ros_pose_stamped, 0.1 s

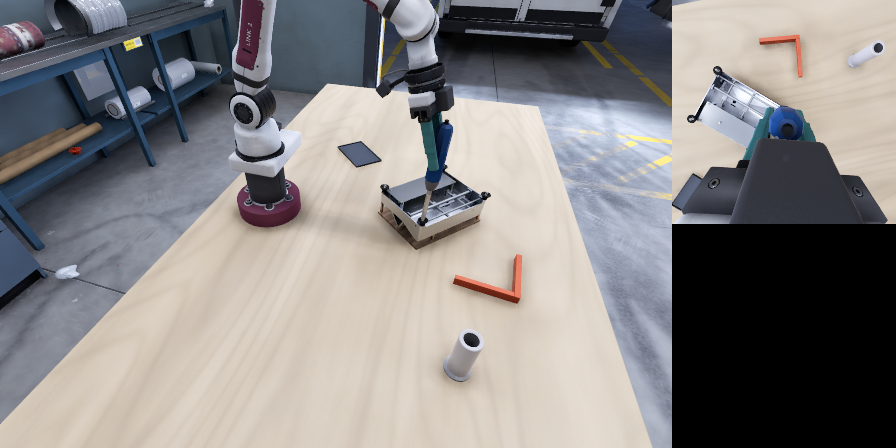R 415 -34 246, 32 -10 -94, -29 -96 0, 29. Camera 400 -648 591, -23 71 -66, 95 30 0
pose: {position: {x: 0.4147, y: -0.0335, z: 0.2456}, orientation: {x: 0.974, y: -0.146, z: 0.169, w: 0.027}}
gripper: {position: 0.0292}

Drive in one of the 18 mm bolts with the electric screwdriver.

pose: {position: {x: 0.4149, y: -0.0336, z: 0.2458}, orientation: {x: 0.959, y: -0.226, z: 0.166, w: 0.041}}
gripper: {position: 0.0004}
